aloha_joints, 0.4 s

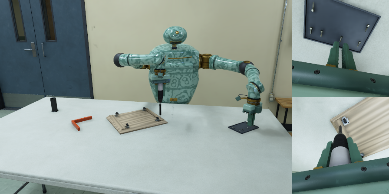R joints 116 26 -91 93 -117 114 15, 537 -94 184, 0 1 -100, 27 -96 -1, 31. L joints 103 50 -101 65 -113 93 -155, 618 419 37, 1 0 -100, -62 79 -1, 9. Torso joints 197. Base. Camera 1825 -62 578, -95 -9 -30, -9 100 -2
[1.804, 0.870, -1.763, 1.131, -1.980, 1.627, -2.709, 0.08, 2.031, 0.447, -1.588, 1.629, -2.048, 1.993, 0.260, 0.28, 0.197, 0.000, 0.000, 0.000]

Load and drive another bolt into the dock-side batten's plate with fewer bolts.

[1.804, 0.871, -1.763, 1.133, -1.980, 1.625, -2.708, 0.09, 2.023, 0.448, -1.589, 1.633, -2.051, 1.987, 0.267, 0.00, 0.197, 0.000, 0.000, 0.000]
